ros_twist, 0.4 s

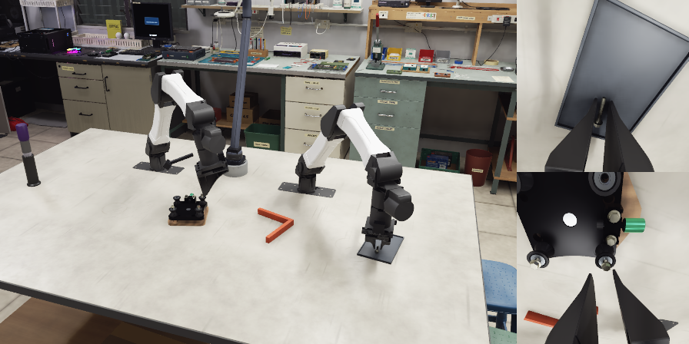R 319 23 75, -7 20 -98, -86 -50 -5, 24. L 366 584 15, 5 0 -100, -3 100 0, 15. Camera 1578 656 777, -86 -30 -41, -33 94 -1

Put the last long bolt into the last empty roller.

right_twist: {linear: {x: 0.000, y: 0.000, z: 0.000}, angular: {x: 0.00, y: 0.00, z: 0.00}}
right_gripper: {position: 0.024}
left_twist: {linear: {x: 0.002, y: -0.004, z: 0.002}, angular: {x: -0.01, y: -0.28, z: -0.01}}
left_gripper: {position: 0.015}
